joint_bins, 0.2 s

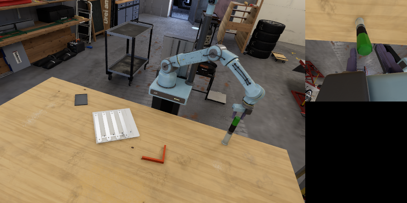R joints -66 52 -8 66 -14 74 20, 362 570 1001, 0 0 -100, 29 -96 0, 45. Torso joints 575. Base. Camera 1406 257 1691, -79 -20 -58, -33 93 12

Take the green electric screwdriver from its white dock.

128 132 129 133 132 116 131 163 128 128 128 128
